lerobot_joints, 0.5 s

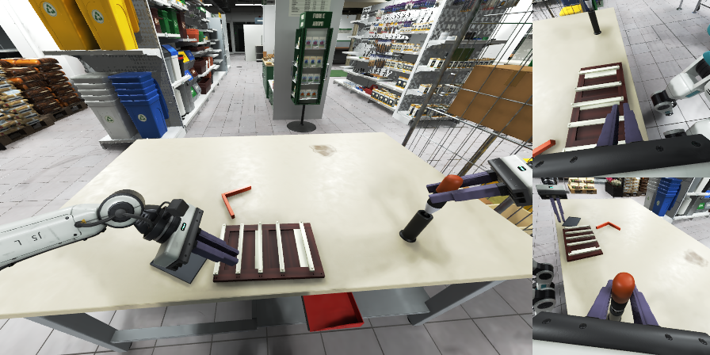R joints 58 81 -54 63 -47 82 -80, 489 -498 194, 41 65 -65, 85 -53 0, 35. L joints 71 56 -84 116 -77 51 -43, 394 64 99, -2 -68 -73, -100 3 0, 11. Torso joints 312. Base. Head -4 38. Camera 156 -6 534, 79 -5 -62, -7 -100 0
{"right_j1.pos": 57.8, "right_j2.pos": 81.5, "right_j3.pos": -53.6, "right_j4.pos": 63.4, "right_j5.pos": -47.2, "right_j6.pos": 81.8, "right_j7.pos": -80.3, "right_grip.pos": 28, "left_j1.pos": 70.6, "left_j2.pos": 56.0, "left_j3.pos": -83.7, "left_j4.pos": 115.7, "left_j5.pos": -76.7, "left_j6.pos": 51.0, "left_j7.pos": -42.6, "left_grip.pos": 9, "t1.pos": 312.1, "forward.pos": 0.0, "left.pos": 0.0, "turn_left.pos": 0.0, "pan.pos": -3.9, "tilt.pos": 37.9}

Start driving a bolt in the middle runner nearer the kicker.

{"right_j1.pos": 68.3, "right_j2.pos": 79.7, "right_j3.pos": -48.4, "right_j4.pos": 62.1, "right_j5.pos": -54.5, "right_j6.pos": 91.8, "right_j7.pos": -70.8, "right_grip.pos": 20, "left_j1.pos": 70.6, "left_j2.pos": 56.0, "left_j3.pos": -83.7, "left_j4.pos": 115.7, "left_j5.pos": -76.7, "left_j6.pos": 51.0, "left_j7.pos": -42.6, "left_grip.pos": 9, "t1.pos": 312.2, "forward.pos": 0.0, "left.pos": -0.1, "turn_left.pos": 0.0, "pan.pos": -4.0, "tilt.pos": 37.9}
